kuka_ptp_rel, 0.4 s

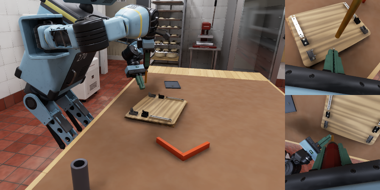R joints 125 37 -81 107 106 -86 52, 466 -97 225, -7 27 -96, 31 -91 -28, 30. L joints 106 26 -97 126 35 -64 63, 434 -40 81, 45 -50 -73, -75 -67 -1, 2. Torso joints 367. Base. Camera 662 -1072 426, -20 92 -35, 98 22 2

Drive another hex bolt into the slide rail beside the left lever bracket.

R: PTP_REL {A1 -2.60, A2 -8.71, A3 2.30, A4 -9.42, A5 2.19, A6 2.80, A7 -9.85}
R: GRIP(0.3)
L: PTP_REL {A1 9.02, A2 15.98, A3 -6.96, A4 -0.79, A5 19.56, A6 23.95, A7 -29.32}
L: GRIP(0.1)
SET_torso({t1 2.7})
